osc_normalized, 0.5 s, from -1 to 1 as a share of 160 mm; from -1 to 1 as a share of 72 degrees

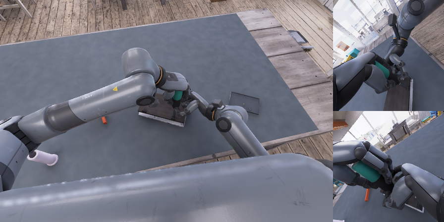R 401 -74 164, 2 94 -34, 97 -10 -20, 14, tips 16 25 107, 26 66 109, 6 45 63, -14 42 56. L 400 -80 208, 0 -2 -100, -26 97 -1, 25, tips 18 -27 123, 25 -68 125, 6 -68 124, -14 -61 121. Base. Camera 112 -8 690, 45 -6 -89, -12 -99 0

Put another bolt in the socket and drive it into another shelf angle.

[0.000, 0.000, -0.015, 0.000, 0.000, 0.000, 0.99, 0.000, 0.000, 0.000, 0.000, 0.000, 0.000, 0.000, 0.000, 0.000, 0.000, 0.000, 0.000, 0.000, 0.000, -0.015, 0.000, 0.000, 0.000, 0.80, 0.000, 0.000, 0.000, 0.000, 0.000, 0.000, 0.000, 0.000, 0.000, 0.000, 0.000, 0.000, 0.000, 0.000, 0.000]
